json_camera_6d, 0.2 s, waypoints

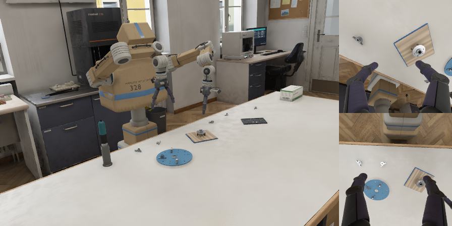R -35 -53 1562, 6 95 31, 77 -24 59, 126, tips 0 -74 146, 0 74 147. L 212 -19 1676, -8 97 24, -19 23 -96, 87, tips 0 55 146, 0 -49 147. Base. Camera 643, -7 -95 -31
{"right": {"position": [-0.035, -0.053, 1.562], "rotation": [-0.638, -0.199, 0.744, 0.768, -0.243, 0.593], "gripper": 0.126, "thumb": [0.000, -0.074, 0.146], "index": [0.000, 0.074, 0.147]}, "left": {"position": [0.212, -0.019, 1.676], "rotation": [0.979, 0.120, -0.163, -0.186, 0.227, -0.956], "gripper": 0.087, "thumb": [0.000, 0.055, 0.146], "index": [0.000, -0.049, 0.147]}, "base": [0.000, 0.000, 0.000]}

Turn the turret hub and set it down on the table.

{"right": {"position": [-0.036, -0.053, 1.563], "rotation": [-0.638, -0.198, 0.744, 0.767, -0.245, 0.593], "gripper": 0.126, "thumb": [0.000, -0.074, 0.146], "index": [0.000, 0.074, 0.147]}, "left": {"position": [0.188, 0.034, 1.617], "rotation": [0.927, 0.104, 0.359, 0.329, 0.229, -0.916], "gripper": 0.072, "thumb": [0.000, 0.046, 0.146], "index": [0.000, -0.042, 0.147]}, "base": [0.000, 0.000, 0.000]}
